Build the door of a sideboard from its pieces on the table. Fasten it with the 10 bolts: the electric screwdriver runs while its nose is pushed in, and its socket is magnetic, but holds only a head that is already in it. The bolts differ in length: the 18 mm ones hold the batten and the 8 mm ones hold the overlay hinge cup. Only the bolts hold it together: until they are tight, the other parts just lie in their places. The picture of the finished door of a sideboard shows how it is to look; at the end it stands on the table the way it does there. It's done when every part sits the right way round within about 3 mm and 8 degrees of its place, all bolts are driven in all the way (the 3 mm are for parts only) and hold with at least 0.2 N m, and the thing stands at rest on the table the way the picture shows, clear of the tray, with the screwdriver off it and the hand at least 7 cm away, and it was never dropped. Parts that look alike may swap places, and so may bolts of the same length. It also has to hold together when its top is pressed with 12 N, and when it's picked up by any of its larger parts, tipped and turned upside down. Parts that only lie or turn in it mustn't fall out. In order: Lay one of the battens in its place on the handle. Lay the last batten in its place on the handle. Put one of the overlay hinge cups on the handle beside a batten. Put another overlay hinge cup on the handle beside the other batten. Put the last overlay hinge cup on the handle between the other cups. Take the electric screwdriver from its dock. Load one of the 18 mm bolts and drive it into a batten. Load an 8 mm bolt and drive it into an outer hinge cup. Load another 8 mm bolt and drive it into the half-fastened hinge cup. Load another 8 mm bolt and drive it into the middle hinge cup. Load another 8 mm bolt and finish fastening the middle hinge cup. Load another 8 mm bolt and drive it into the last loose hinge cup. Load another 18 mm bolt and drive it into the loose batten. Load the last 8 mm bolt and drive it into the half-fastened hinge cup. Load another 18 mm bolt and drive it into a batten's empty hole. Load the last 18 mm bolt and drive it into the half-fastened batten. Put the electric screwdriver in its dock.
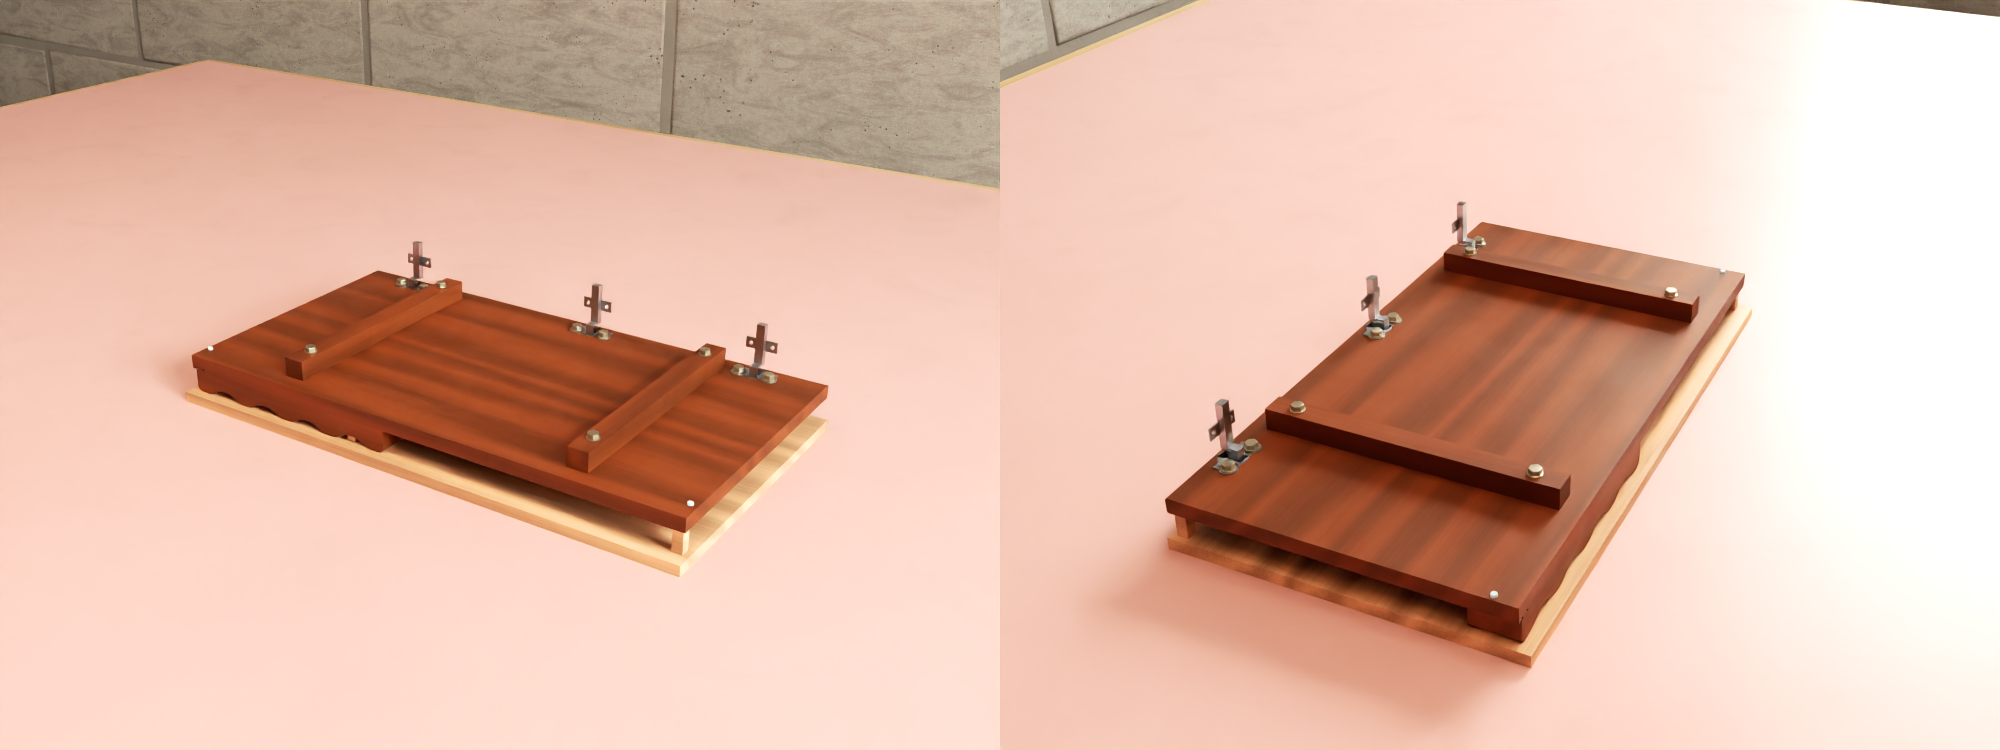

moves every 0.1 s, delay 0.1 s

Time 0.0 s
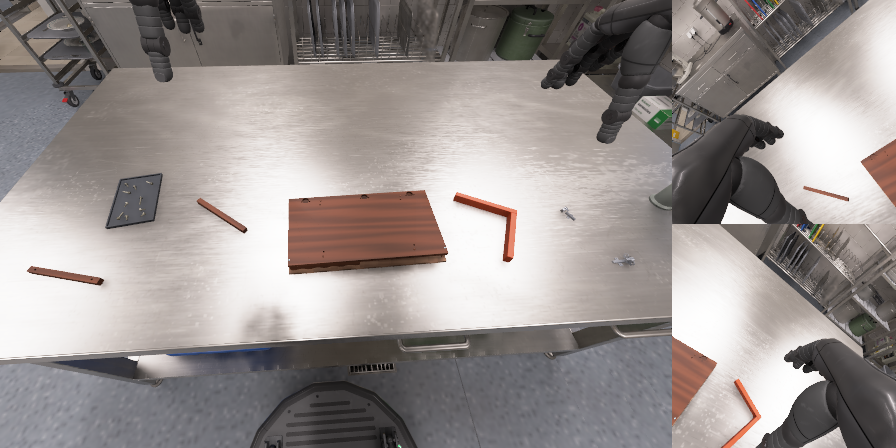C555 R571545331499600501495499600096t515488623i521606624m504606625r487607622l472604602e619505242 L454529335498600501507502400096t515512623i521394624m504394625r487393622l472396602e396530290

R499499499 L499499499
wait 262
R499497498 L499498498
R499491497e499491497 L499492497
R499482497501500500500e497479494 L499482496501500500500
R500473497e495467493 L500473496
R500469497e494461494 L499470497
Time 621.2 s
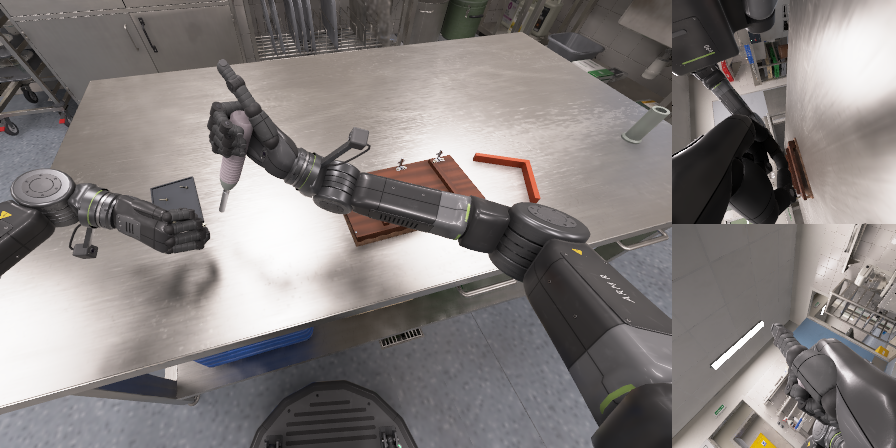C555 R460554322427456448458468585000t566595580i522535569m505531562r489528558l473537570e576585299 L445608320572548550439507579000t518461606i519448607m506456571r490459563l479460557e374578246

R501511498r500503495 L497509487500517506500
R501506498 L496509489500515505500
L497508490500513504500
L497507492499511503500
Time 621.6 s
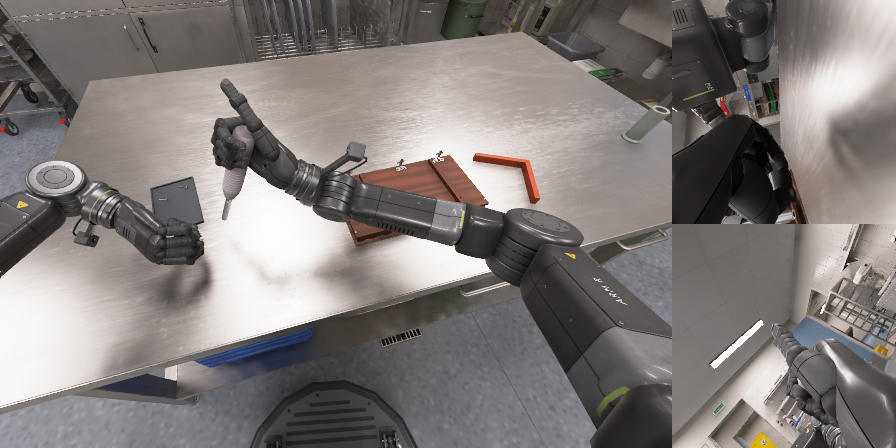C555 R459555324428456446456469584000t566595580i522535569m505531562r489528558l473537570e574583302 L442609316577553534458503591000t518461606i519448607m506456571r490459563l479460557e377576252

L498505493499509503500
R501498499 L499503494500507503500
L500502495500504502500
L500501497500503501500
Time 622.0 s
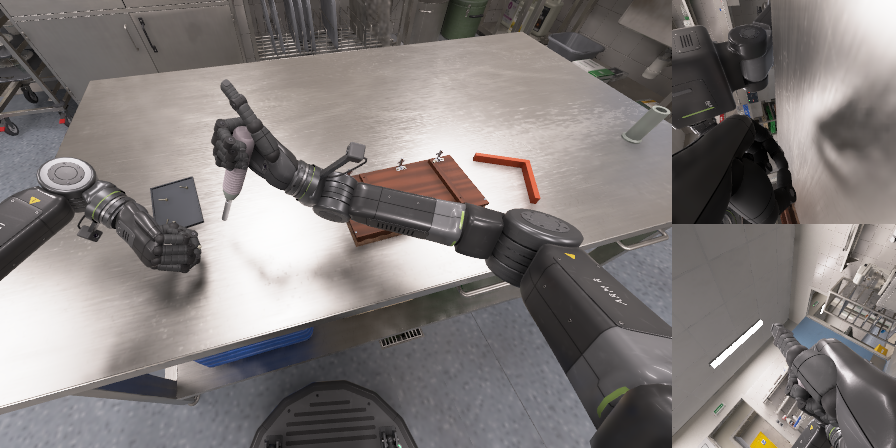C555 R459555324428456446456469584000t566595580i522535569m505531562r489528558l473537570e574583302 L441611313579556526467502594000t518461606i519448607m506456571r490459563l479460557e378576254

hold
hold
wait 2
Lt500499500i500502499
Lt500498500m500500499r500500499l500500499
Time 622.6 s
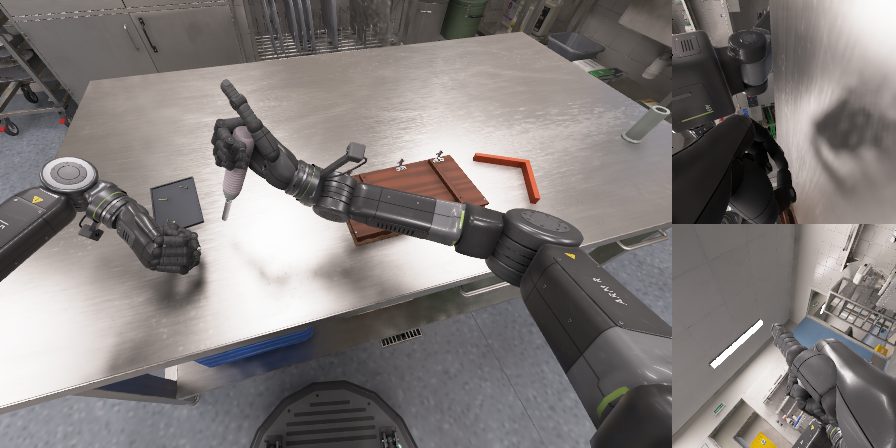C555 R459555324428456446456469584000t566595580i522535569m505531562r489528558l473537570e574583302 L440612313579556525469503595000t518461606i519448607m506456571r490459563l479460557e378576254

Lm500500498r500500498
Lt500498499i501503498m500500497l500500498
Lr500500498
hold
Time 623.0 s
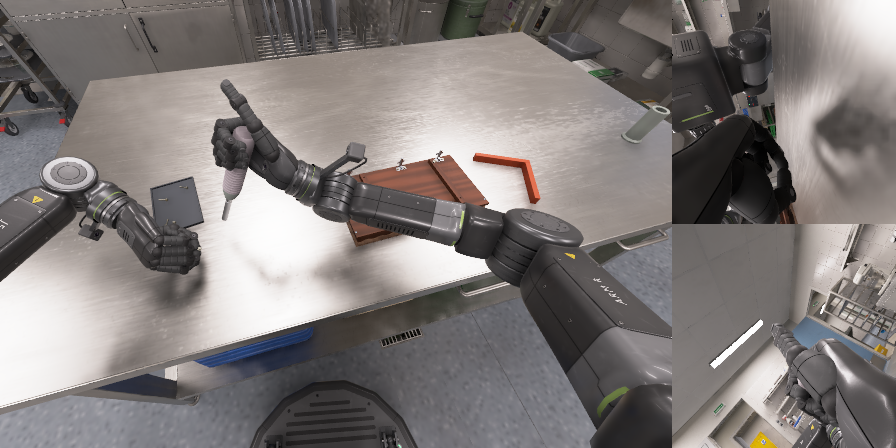C555 R459555324428456446456469584000t566595580i522535569m505531562r489528558l473537570e574583302 L440612313579556525468503595000t518461606i519448608m507456569r490459562l478460556e378576254

Lm500500499r500499499
hold
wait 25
R500497495
R498496490501502501500
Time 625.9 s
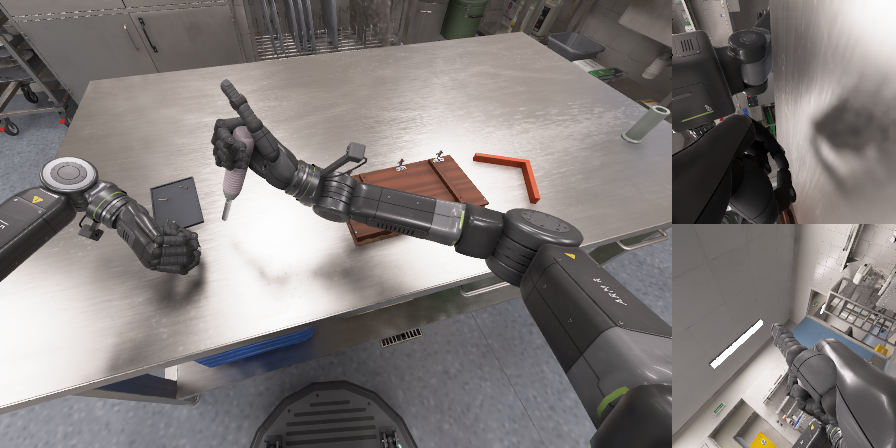C555 R459555324428456446456469584000t566595580i522535569m505531562r489528558l473537570e574583302 L440612313579556525468503595000t518461606i520448608m507456567r490458560l478460555e378576254

R496495482501504501500
R494494475501505501500
R493494471501506501500
R492496472500506501500
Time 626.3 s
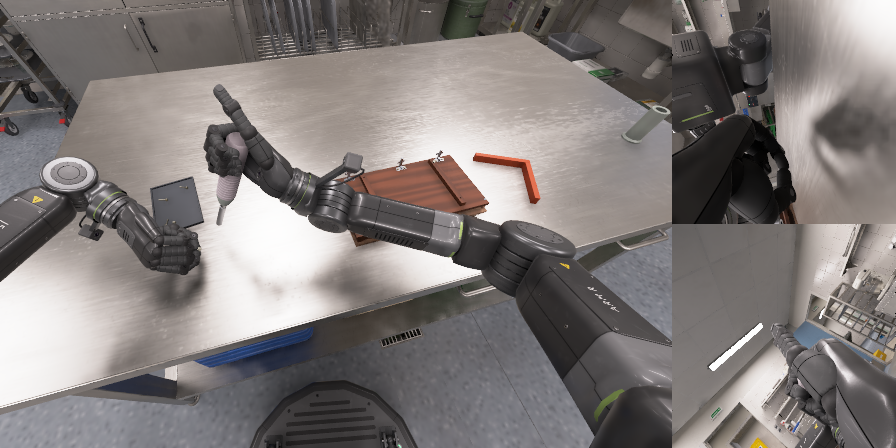C555 R457554318426456449460468586000t566595580i522535569m505531562r489528558l473537570e574589299 L440612313579556525468503595000t518461606i520448608m507456567r490458560l478460555e378576254

R491499476500505500500
R492500481500503500500
R494501486501502501500
R496501490501502501500
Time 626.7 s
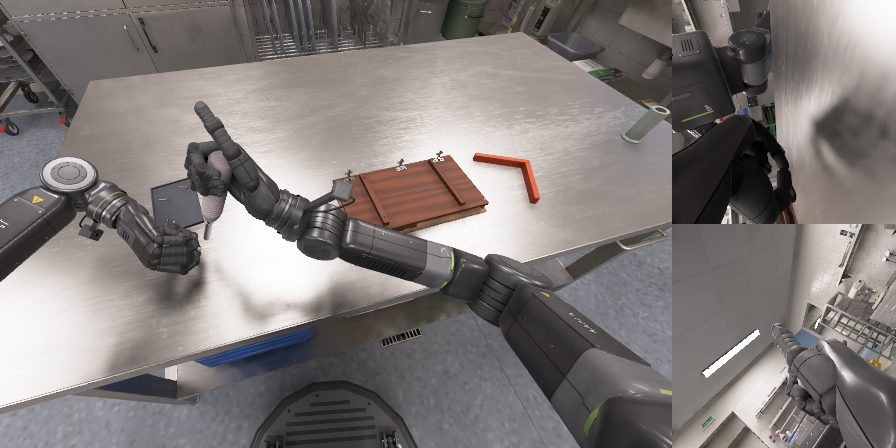C555 R454554309423455455467468589000t566595580i522535569m505531562r489528558l473537570e570601291 L440612313579556525468503595000t518461606i520448608m507456567r490458560l478460555e378576254

R498500494
hold
hold
hold
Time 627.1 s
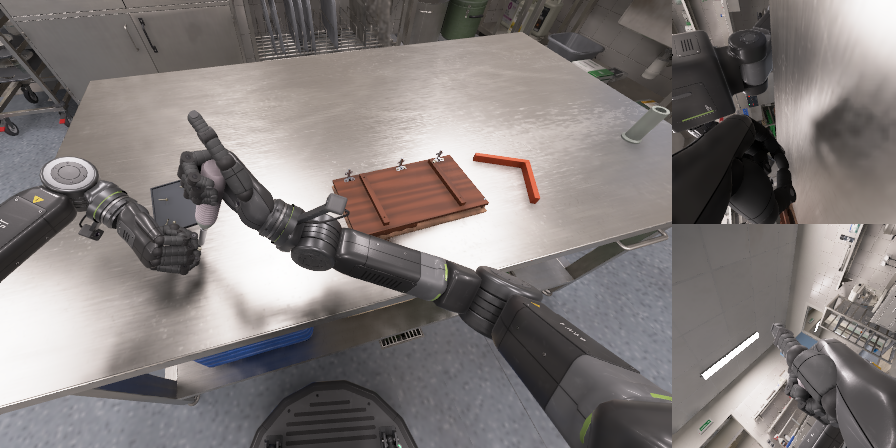C555 R452554307423455456468467589000t566595580i522535568m505531562r489528558l473537570e568604288 L440612313579556525468503595000t518461606i520448608m507456567r490458560l478460555e378576254

hold
Re498503497
hold
hold
hold
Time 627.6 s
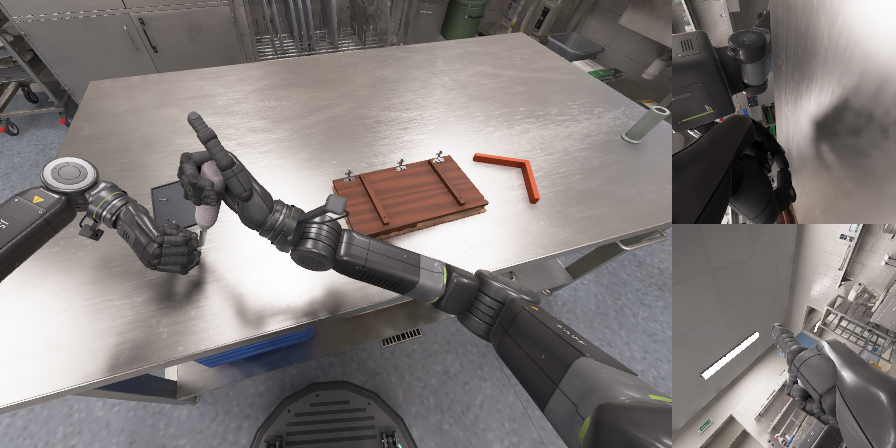C554 R452555307423455456468467589000t566595580i522535568m505531562r489528558l473537570e568605287 L440612313579556525468502595000t518461606i520448608m507456567r490458560l478460555e378576254

hold
Ri500502494
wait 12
R501499497
R500502494
R499503493
R498503495 L501498499t501498500
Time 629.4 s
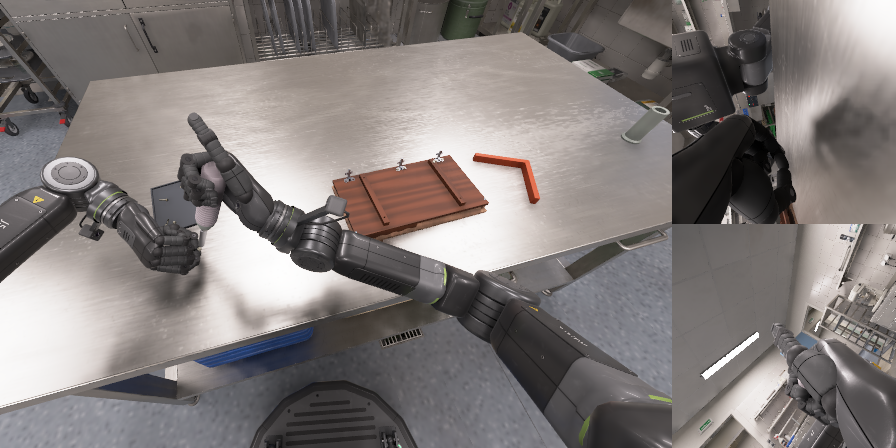C554 R452555306423455456468467589000t566595580i522535568m505531562r489528558l473537570e568605287 L440612313579556525468503595000t518461606i520448608m507456567r490458560l478460555e378576254

R499502498
R499502500
hold
R500499499 Lt500498499
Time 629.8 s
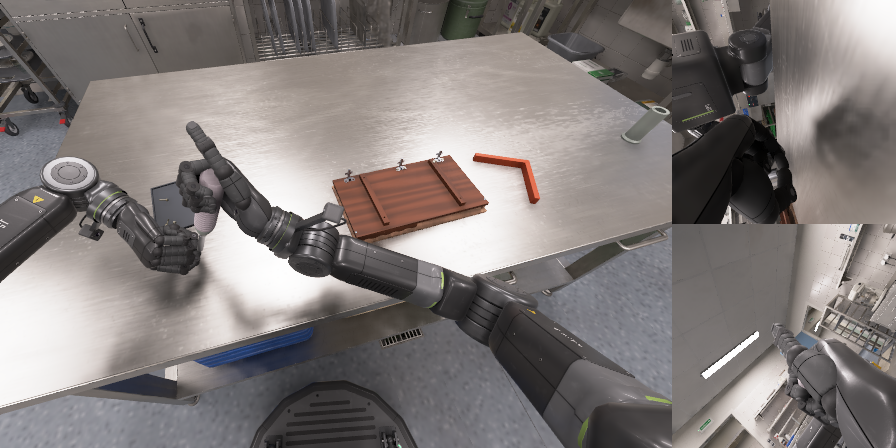C554 R451557306423455456468467589000t566595580i522535568m505531562r489528558l473537570e567606286 L440612313579556525468503595000t518461607i520449607m507456567r490458560l478460555e378576255

L501499499t500497498i500502500r500500499
R500499499
hold
R500498500 Li500502499
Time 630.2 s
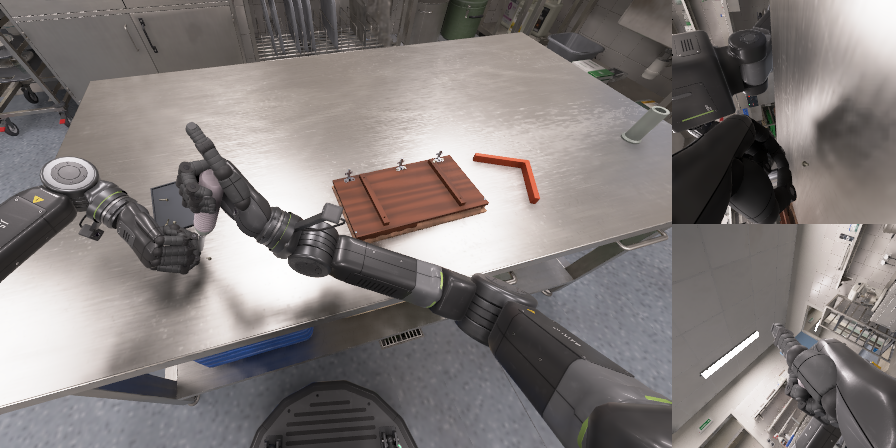C554 R451557306423455456468467589000t566595580i522535568m505531562r489528558l473537570e567606286 L440612313579556525468502595000t518460606i520450607m507456567r490458560l478460555e378576255

hold
R500497500 Ll500499499
R500498501500500499500
R499497502499499499500
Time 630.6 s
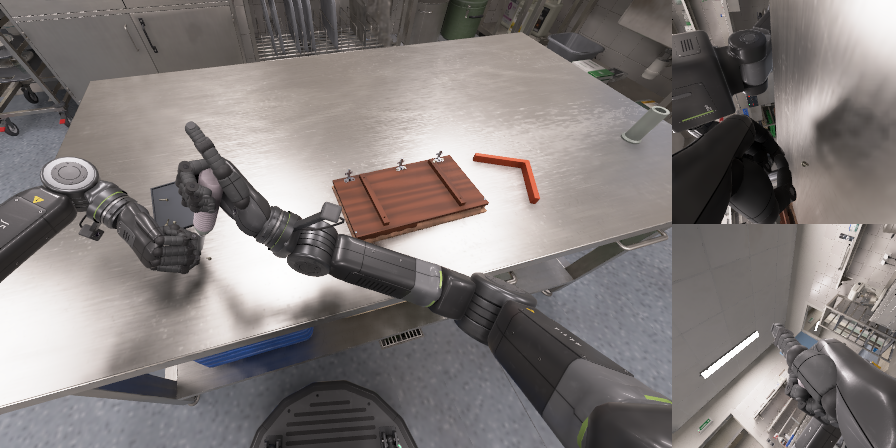C554 R451557306423455456468467589000t566595580i522535568m505531562r489528558l473537570e567606287 L440612313579556525468503595000t518460606i519450607m507456567r490458560l478460554e378576254

R497497503498499498500
R496497504498499497500
R495497505498499497500
R496497505497499497500 L501498499
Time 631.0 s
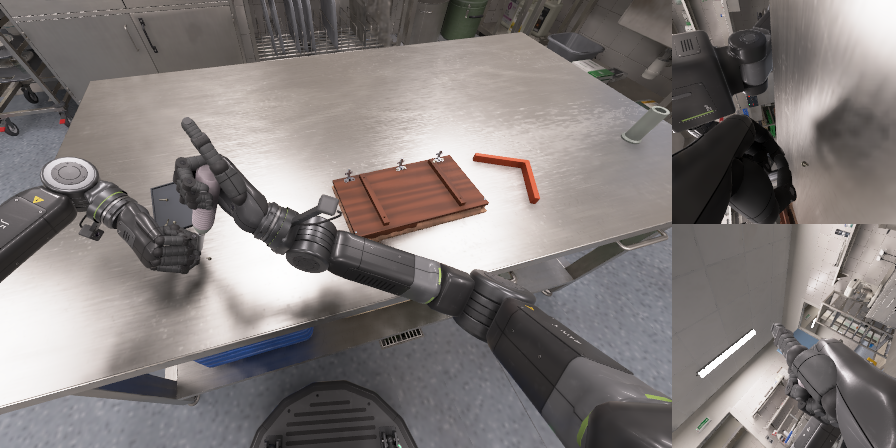C554 R449557308422456456466470589000t566595580i522535568m505531562r489528558l473537570e566605288 L440612313579556525468503595000t518460606i519450607m507456567r490458559l478459554e378576254

R496497504497499497500
R498497503498499498500r499503495
R499497501499499499500
hold
